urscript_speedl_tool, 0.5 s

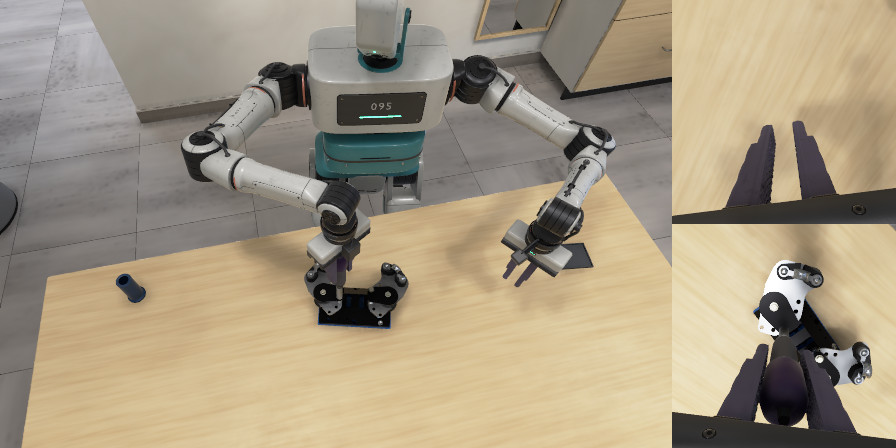R 0 883 446, 0 100 0, 74 0 67, 34. L 419 964 469, 0 100 -1, -73 0 68, 20. Base. Camera 1114, -1 84 54, 100 1 0

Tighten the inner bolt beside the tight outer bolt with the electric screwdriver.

speedl(in_tool([0.000, 0.001, 0.004, 0.00, 0.00, 0.00]), a=5) # right
rq_move(206) # right
speedl(in_tool([0.000, 0.000, 0.000, 0.00, 0.00, 0.00]), a=5) # left
rq_move(214) # left
set_base([0.000, 0.000, 0.000])
